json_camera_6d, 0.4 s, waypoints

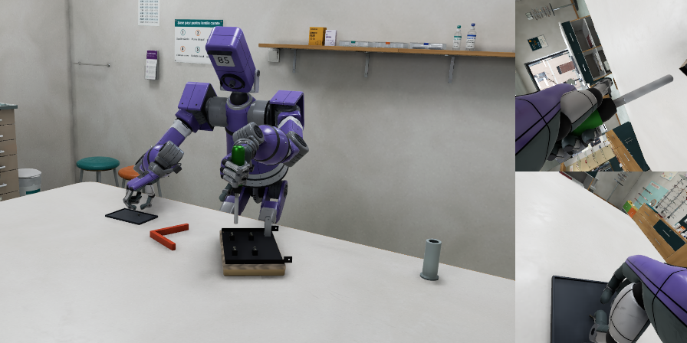R -404 131 1727, -12 98 19, -87 -1 -50, 4, tips 18 33 107, 18 61 108, 6 44 74, -10 40 66. L -24 38 1278, 48 53 -69, 87 -18 47, 0, tips 66 -95 79, 21 -31 72, 5 -28 61, -10 -25 54. Base. Camera 1324, 4 -97 -23
{"right": {"position": [-0.404, 0.131, 1.727], "rotation": [0.482, 0.221, -0.848, -0.868, -0.010, -0.497], "gripper": 0.004, "thumb": [0.018, 0.033, 0.107], "index": [0.018, 0.061, 0.108], "middle": [0.006, 0.044, 0.074], "ring": [-0.010, 0.040, 0.066]}, "left": {"position": [-0.024, 0.038, 1.278], "rotation": [-0.124, 0.827, 0.548, 0.866, -0.180, 0.467], "gripper": 0.000, "thumb": [0.066, -0.095, 0.079], "index": [0.021, -0.031, 0.072], "middle": [0.005, -0.028, 0.061], "ring": [-0.010, -0.025, 0.054]}, "base": [0.000, 0.000, 0.000]}

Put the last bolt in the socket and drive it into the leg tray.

{"right": {"position": [-0.400, 0.137, 1.724], "rotation": [0.326, 0.219, -0.920, -0.935, -0.067, -0.348], "gripper": 0.004, "thumb": [0.018, 0.033, 0.107], "index": [0.018, 0.061, 0.108], "middle": [0.006, 0.044, 0.075], "ring": [-0.010, 0.040, 0.066]}, "left": {"position": [-0.024, 0.037, 1.278], "rotation": [-0.126, 0.825, 0.551, 0.867, -0.179, 0.466], "gripper": 0.000, "thumb": [0.065, -0.095, 0.080], "index": [0.022, -0.031, 0.066], "middle": [0.005, -0.032, 0.059], "ring": [-0.011, -0.029, 0.051]}, "base": [0.000, 0.000, 0.000]}
